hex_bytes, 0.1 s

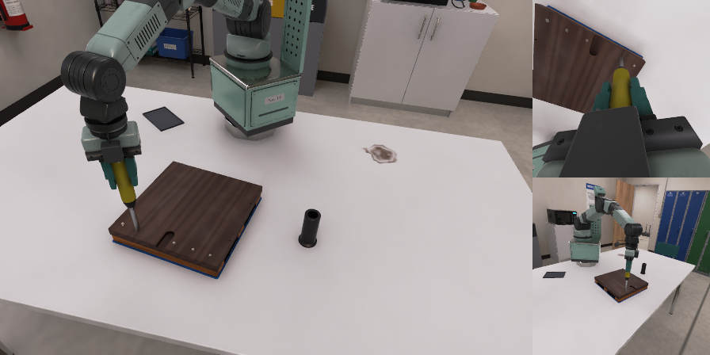R -270 472 533, 0 100 0, -95 0 -31, 30. Camera 684, 4 65 76, 100 -5 0

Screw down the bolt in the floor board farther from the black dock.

80080080F800800800FED
